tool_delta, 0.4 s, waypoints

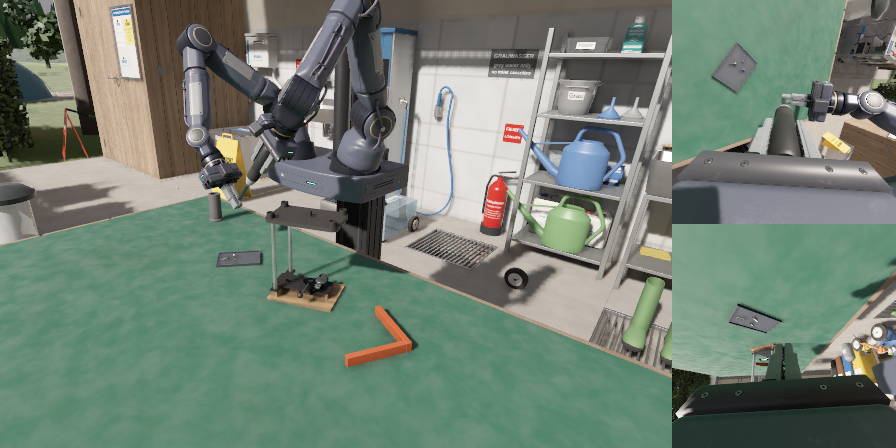R -277 381 1086, 53 73 -44, 62 2 78, 2. L -185 238 996, -49 76 43, -57 -65 51, 33. Base. Camera 501, 1 37 93, 100 -3 0

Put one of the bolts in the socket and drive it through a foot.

R496502496502500505498 L499499499500500500468 B500500500
